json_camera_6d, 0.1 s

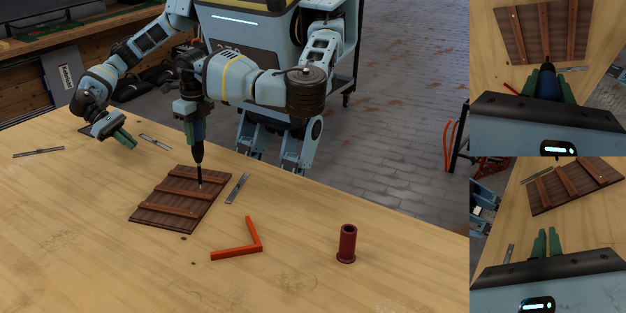R -329 -39 1595, 77 64 -3, -46 53 -71, 8. L -105 -51 1363, 3 87 50, 63 -41 67, 35. Base. Camera 836, -3 -87 -50
{"right": {"position": [-0.329, -0.039, 1.595], "rotation": [0.440, -0.559, -0.703, -0.462, 0.530, -0.711], "gripper": 0.008}, "left": {"position": [-0.105, -0.051, 1.363], "rotation": [-0.780, -0.294, 0.553, 0.625, -0.406, 0.667], "gripper": 0.035}, "base": [0.000, 0.000, 0.000]}

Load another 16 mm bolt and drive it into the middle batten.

{"right": {"position": [-0.358, -0.054, 1.630], "rotation": [0.518, -0.463, -0.719, -0.487, 0.531, -0.693], "gripper": 0.009}, "left": {"position": [-0.101, -0.043, 1.365], "rotation": [-0.778, -0.292, 0.557, 0.628, -0.406, 0.664], "gripper": 0.000}, "base": [0.000, 0.000, 0.000]}
